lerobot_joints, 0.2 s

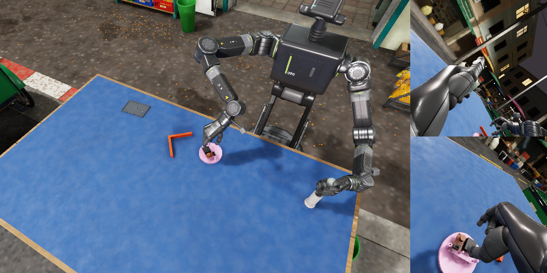R joints 108 39 -119 103 53 -78 109, 562 -240 125, 8 -7 -99, 81 -58 10, 28, tips 15 17 124, 15 77 126, 6 43 74, -10 40 66, -21 39 59. L joints 22 32 -5 82 137 -51 -1, 540 225 213, 0 -97 25, -99 -3 -14, 0, tips 63 -96 79, 22 -61 92, 5 -54 89, -12 -51 85, -30 -57 82. Torso joints 251. Base. Camera 1128 43 1065, -51 -29 -81, -48 88 -1
{"right_j1.pos": 107.9, "right_j2.pos": 38.6, "right_j3.pos": -119.0, "right_j4.pos": 102.6, "right_j5.pos": 52.6, "right_j6.pos": -78.0, "right_j7.pos": 108.9, "right_grip.pos": 29, "right_thumb_x.pos": 14.9, "right_thumb_y.pos": 17.2, "right_thumb_z.pos": 124.5, "right_index_x.pos": 15.0, "right_index_y.pos": 77.2, "right_index_z.pos": 125.6, "right_middle_x.pos": 6.2, "right_middle_y.pos": 43.4, "right_middle_z.pos": 73.9, "right_ring_x.pos": -10.2, "right_ring_y.pos": 40.2, "right_ring_z.pos": 66.1, "right_little_x.pos": -21.3, "right_little_y.pos": 39.3, "right_little_z.pos": 59.3, "left_j1.pos": 22.2, "left_j2.pos": 31.8, "left_j3.pos": -4.9, "left_j4.pos": 82.0, "left_j5.pos": 136.8, "left_j6.pos": -51.2, "left_j7.pos": -0.5, "left_grip.pos": 0, "left_thumb_x.pos": 63.4, "left_thumb_y.pos": -96.0, "left_thumb_z.pos": 79.4, "left_index_x.pos": 22.3, "left_index_y.pos": -61.0, "left_index_z.pos": 92.4, "left_middle_x.pos": 5.1, "left_middle_y.pos": -54.0, "left_middle_z.pos": 88.8, "left_ring_x.pos": -11.7, "left_ring_y.pos": -50.6, "left_ring_z.pos": 84.8, "left_little_x.pos": -30.2, "left_little_y.pos": -57.4, "left_little_z.pos": 82.3, "t1.pos": 251.5, "forward.pos": 0.0, "left.pos": 0.0, "turn_left.pos": 0.0}

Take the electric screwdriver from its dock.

{"right_j1.pos": 107.8, "right_j2.pos": 38.6, "right_j3.pos": -119.0, "right_j4.pos": 102.5, "right_j5.pos": 52.6, "right_j6.pos": -78.0, "right_j7.pos": 108.8, "right_grip.pos": 30, "right_thumb_x.pos": 15.0, "right_thumb_y.pos": 17.0, "right_thumb_z.pos": 124.5, "right_index_x.pos": 14.9, "right_index_y.pos": 77.2, "right_index_z.pos": 125.6, "right_middle_x.pos": 6.2, "right_middle_y.pos": 43.4, "right_middle_z.pos": 74.0, "right_ring_x.pos": -10.2, "right_ring_y.pos": 40.2, "right_ring_z.pos": 65.8, "right_little_x.pos": -21.0, "right_little_y.pos": 39.3, "right_little_z.pos": 59.3, "left_j1.pos": 23.6, "left_j2.pos": 33.8, "left_j3.pos": -5.6, "left_j4.pos": 85.2, "left_j5.pos": 135.9, "left_j6.pos": -48.1, "left_j7.pos": 4.1, "left_grip.pos": 0, "left_thumb_x.pos": 63.8, "left_thumb_y.pos": -95.6, "left_thumb_z.pos": 79.7, "left_index_x.pos": 22.2, "left_index_y.pos": -58.2, "left_index_z.pos": 89.8, "left_middle_x.pos": 5.0, "left_middle_y.pos": -52.6, "left_middle_z.pos": 86.5, "left_ring_x.pos": -11.8, "left_ring_y.pos": -50.1, "left_ring_z.pos": 83.0, "left_little_x.pos": -30.2, "left_little_y.pos": -56.8, "left_little_z.pos": 81.7, "t1.pos": 251.7, "forward.pos": 0.0, "left.pos": -0.1, "turn_left.pos": 0.0}
